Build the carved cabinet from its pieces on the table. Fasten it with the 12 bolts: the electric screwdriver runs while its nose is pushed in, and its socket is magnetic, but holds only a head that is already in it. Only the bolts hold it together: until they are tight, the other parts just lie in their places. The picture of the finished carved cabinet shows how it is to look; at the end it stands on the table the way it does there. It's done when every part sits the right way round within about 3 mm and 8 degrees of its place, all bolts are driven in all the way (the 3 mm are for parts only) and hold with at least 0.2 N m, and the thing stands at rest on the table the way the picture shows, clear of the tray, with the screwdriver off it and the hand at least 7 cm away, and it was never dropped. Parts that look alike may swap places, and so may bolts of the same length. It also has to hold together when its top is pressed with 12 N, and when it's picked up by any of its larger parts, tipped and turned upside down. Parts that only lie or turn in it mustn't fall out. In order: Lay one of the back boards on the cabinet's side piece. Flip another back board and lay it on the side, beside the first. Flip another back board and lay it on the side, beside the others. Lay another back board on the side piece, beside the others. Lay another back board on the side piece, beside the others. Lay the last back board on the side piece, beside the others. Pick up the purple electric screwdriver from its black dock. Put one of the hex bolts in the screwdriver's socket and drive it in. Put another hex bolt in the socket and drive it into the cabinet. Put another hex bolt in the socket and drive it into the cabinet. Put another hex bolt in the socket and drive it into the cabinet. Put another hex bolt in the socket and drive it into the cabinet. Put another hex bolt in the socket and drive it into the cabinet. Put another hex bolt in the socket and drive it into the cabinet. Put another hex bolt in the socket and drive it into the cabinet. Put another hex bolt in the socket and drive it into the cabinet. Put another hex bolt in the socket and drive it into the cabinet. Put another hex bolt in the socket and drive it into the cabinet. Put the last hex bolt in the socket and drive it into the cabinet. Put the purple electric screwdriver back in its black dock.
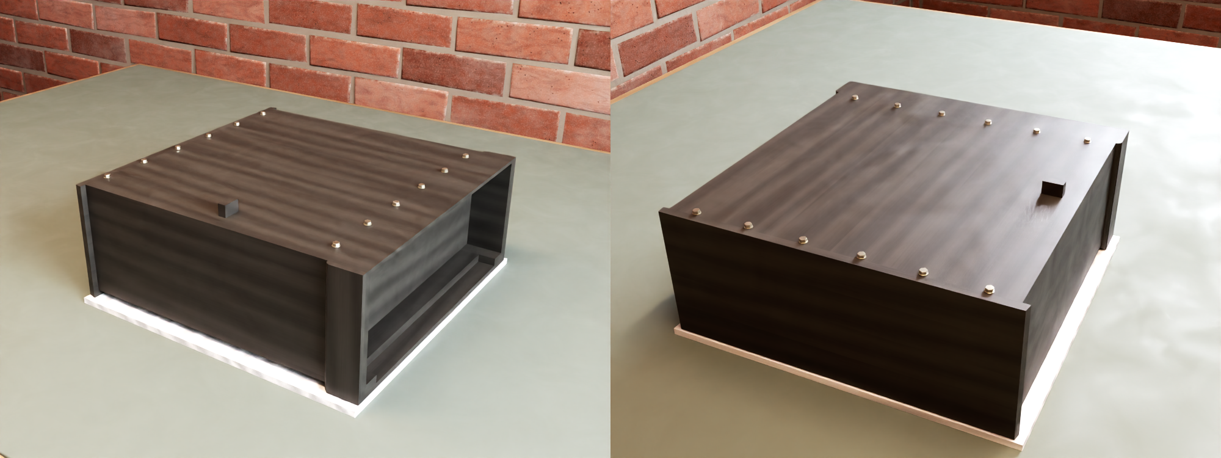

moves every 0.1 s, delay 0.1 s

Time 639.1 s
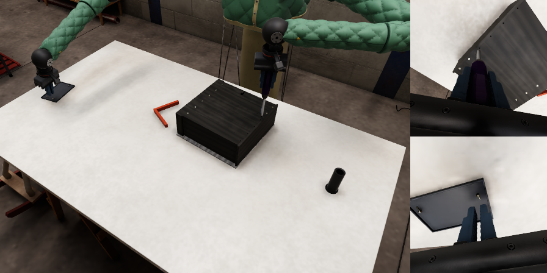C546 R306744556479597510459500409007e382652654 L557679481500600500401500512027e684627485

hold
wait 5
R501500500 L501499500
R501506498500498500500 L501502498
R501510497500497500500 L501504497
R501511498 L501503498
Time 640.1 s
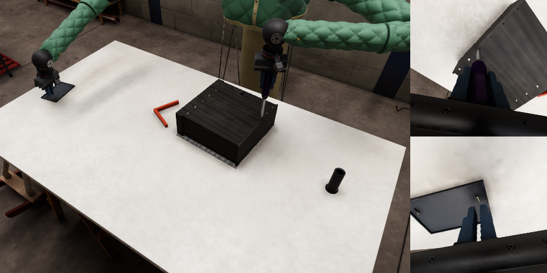C546 R306746556479597510460500408007e382653654 L557680481500600500401500512027e683627485

R501508499 L501501500
R501504500500499500500 L501500501
R501501501 L500499501
R501501501
R501502501
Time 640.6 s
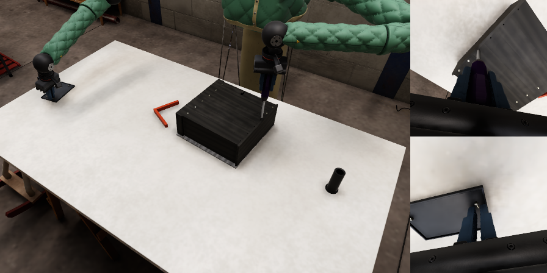C546 R306749555478597509462500408008e383655652 L557681481500600500401500512027e683628485

hold
hold
R501502501500500500500
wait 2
R501500501
R501497501
R501496501
R501497502
R501498502
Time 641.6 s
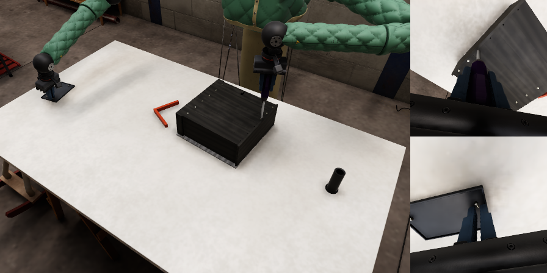C546 R306749555478597509462500408007e383655652 L556682480500600500401500512027e683628485

R502500502
R502501502
R502502502
hold
hold
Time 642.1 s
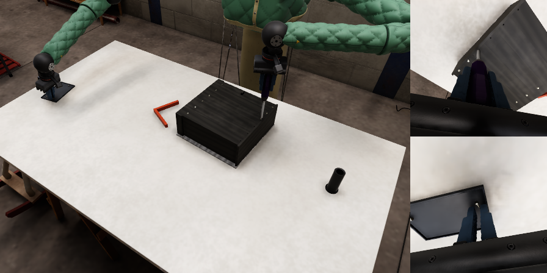C546 R306750556478597509462499408008e383655652 L557681480500600500401500512027e683628485

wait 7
L501499500
L501501500
L500502500
L500501501
L501500501
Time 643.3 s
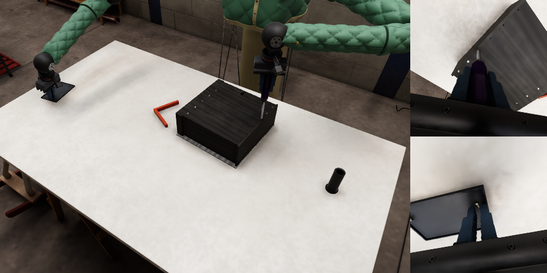C546 R306750556478597508462499408008e383655653 L556682480500600500401500512027e683628485

L501500501
hold
hold
hold
hold
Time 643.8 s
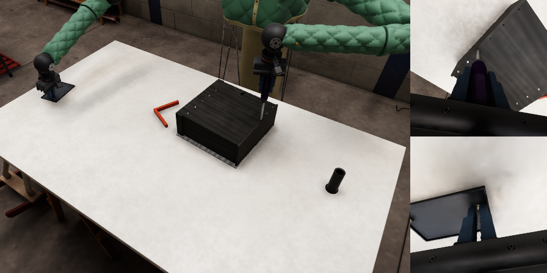C546 R306750556478597509462500408007e383655652 L556683480500600500401500512027e683628485

hold
hold
L502500501
L502501501
L502503501
L501505501
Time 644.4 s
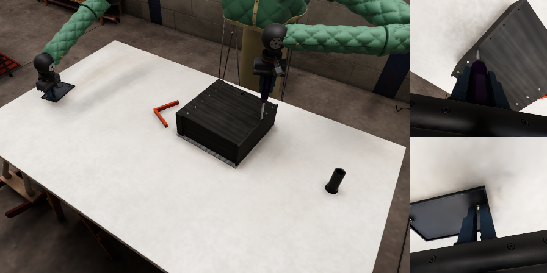C546 R306750556478597509462500408007e383655652 L556683480499600500401499512027e683628486

L501506500
R501499500 L501505500
L501505500
hold
L500505500
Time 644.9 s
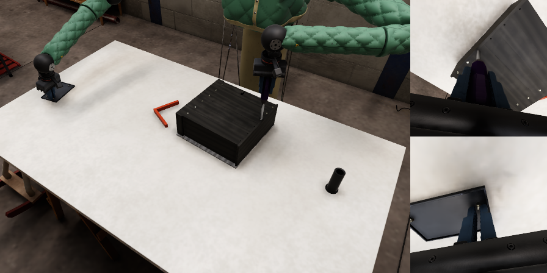C546 R306750556478597509462500408007e383655652 L556685480500600500401500512027e683629485

hold
hold
L502505501
hold
hold
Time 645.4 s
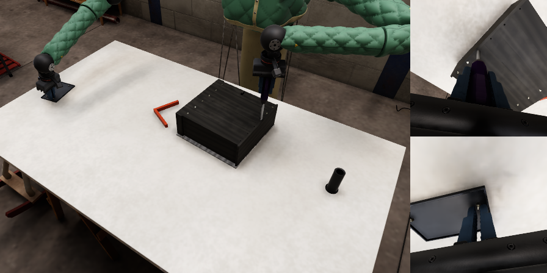C546 R306750556479597509462500408007e383655652 L556685480500600500401500512027e682629485

hold
L502505501
hold
hold
L501505500
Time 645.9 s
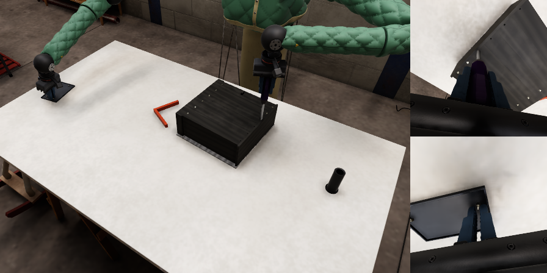C546 R306750556479597509462500408007e383655652 L556685480500600500401500512027e683629485

hold
hold
L502505501
hold
hold
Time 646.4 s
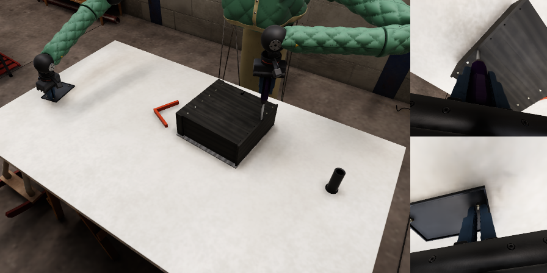C546 R306750556479597509462500408007e383655652 L556685480500600500401500512027e683629485

hold
hold
hold
L501504501
L500504501
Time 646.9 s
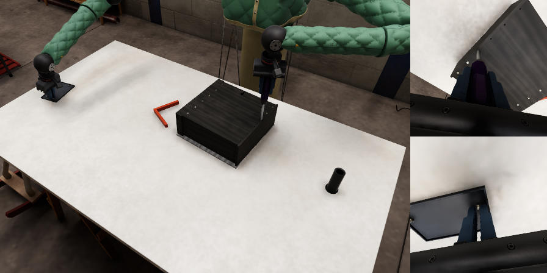C546 R306750556479597509462500408007e383655652 L556685480500600500401500512027e683629485

hold
hold
L501504500
hold
hold
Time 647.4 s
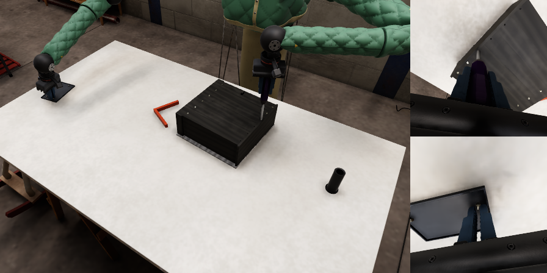C546 R306750556478597509462500408007e383655652 L556685480500600500401500512027e682629485

L501505501
hold
hold
L502505500
hold
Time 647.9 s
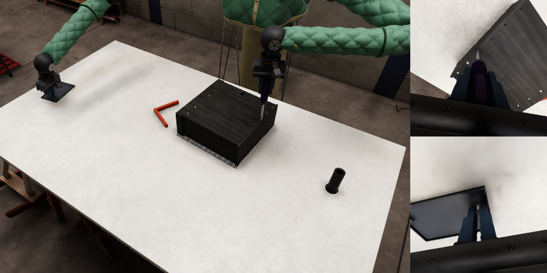C546 R306750556478597509462500408007e383655652 L556685480500600500401500512027e682629485

hold
L501505501
hold
hold
hold
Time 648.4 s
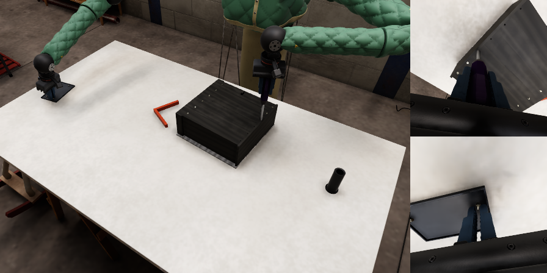C546 R306750556478597509462500408007e383655652 L556686480500600500401500512027e683629485

hold
hold
hold
hold
hold
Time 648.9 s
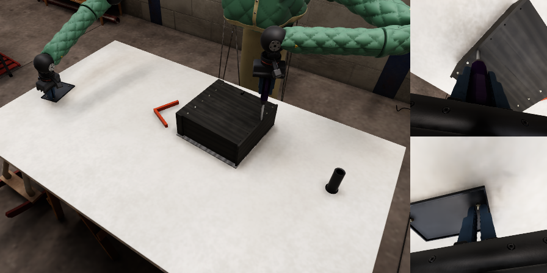C546 R306750556478597509462500408007e383655652 L556686480500600500401500512027e683629485

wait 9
L501501500
L501495500
L501489500
L501486500
L501482500
L501483502
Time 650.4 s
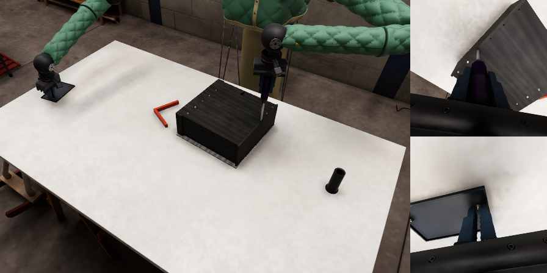C546 R306750556478597509462500408007e383655652 L556682480500600500401500512027e683629485

L501487502
hold
hold
hold
hold
hold
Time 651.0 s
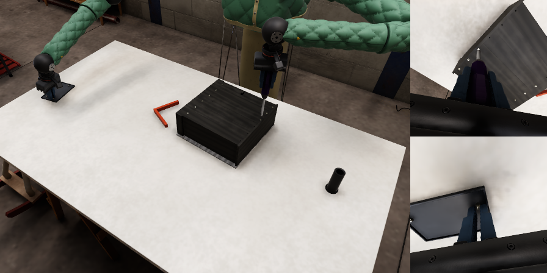C546 R306750556478597509462500408007e383655652 L556678480500600500401500512027e683627485

R502494502499500499500
R503487503499500498511
R505479506498500496500
R509475508498500494537 L501498501
R511474512497500493500 L501498501
R511477511497500493530
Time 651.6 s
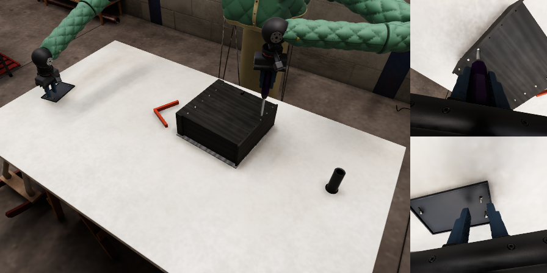C546 R307744558483598507462500408039e382652657 L556678480500600500401500512027e683627485

R509478513498500494500
R508479511498500494530
R508479511498500494500
R508480511497500494510
R509481512498500495500
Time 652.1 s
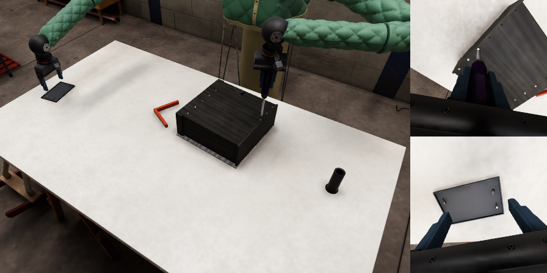C546 R312733563494600502462500407095e380648667 L556678480500600500401500512027e683627485

R509483512499500496500
R507487509499500497500
hold
hold
hold
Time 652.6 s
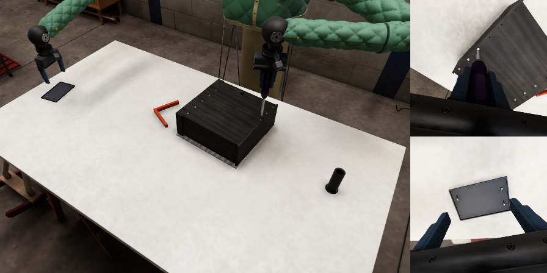C546 R315727568500600500462500407100e380645674 L556678480500600500401500512027e683627485

hold
hold
R502497501
hold
hold
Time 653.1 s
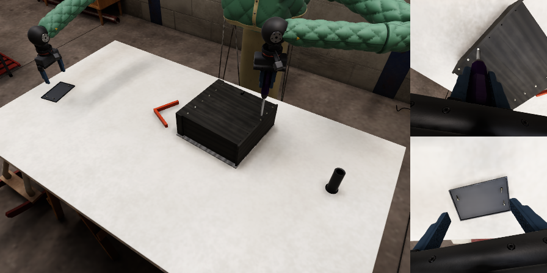C546 R315727568500600500462500407100e380645674 L556678480500600500401500512027e683627485

hold
hold
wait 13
R501493500500500500503
R500484500500501500500
R499476498501502502475
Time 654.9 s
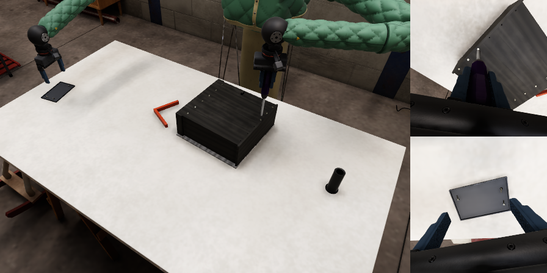C546 R315726567501600500462500407100e380645674 L556678480500600500401500512027e683627485

R497474496503504505500
R495483491505505507460
R492499486505506508460
R491514483505506509460
R491523485505506509466
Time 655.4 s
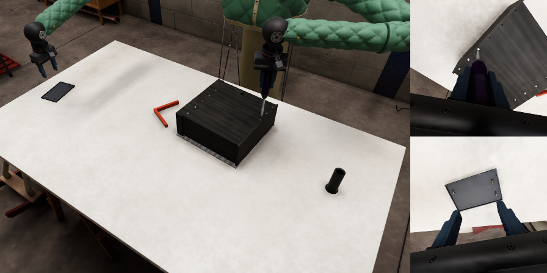C546 R312720563491599506455502411050e379642669 L556678480500600500401500512027e683627485

R491527489505506509470
R492527491504506509500
R494527492504506509500
R496528493504506509500
R498526496503504508500
